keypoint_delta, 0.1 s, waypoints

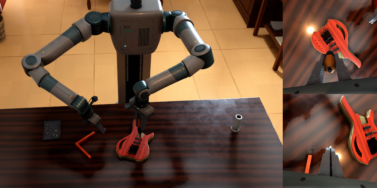R -180 1480 1255, 39 91 12, 68 -20 -70, 2. L 30 1370 1196, 0 100 1, -71 -1 70, 28. Base. Camera 1547, 2 69 72, 100 -3 0

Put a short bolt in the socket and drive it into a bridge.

R576509453534476529524480531 L501503500518501480478500519 B500500500
